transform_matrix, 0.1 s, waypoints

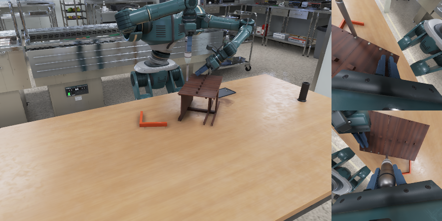R 413 -53 333, 1 1 -100, 93 -36 0, 34. L 354 52 170, -39 -67 -64, -86 50 0, 9. Base. Camera 1476 -725 621, -79 41 -45, 46 89 0
right matrix: 0.359 0.933 0.005 0.413 0.933 -0.359 0.012 -0.053 0.013 0.000 -1.000 0.333; gripper: 0.034
left matrix: -0.320 -0.864 -0.388 0.354 -0.550 0.503 -0.667 0.052 0.771 0.000 -0.636 0.170; gripper: 0.009
base: 0.000 0.000 0.000

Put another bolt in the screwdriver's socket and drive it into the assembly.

right matrix: 0.358 0.934 0.005 0.411 0.933 -0.358 0.011 -0.057 0.012 0.001 -1.000 0.344; gripper: 0.000
left matrix: -0.320 -0.864 -0.388 0.354 -0.555 0.503 -0.663 0.052 0.768 0.003 -0.641 0.166; gripper: 0.010
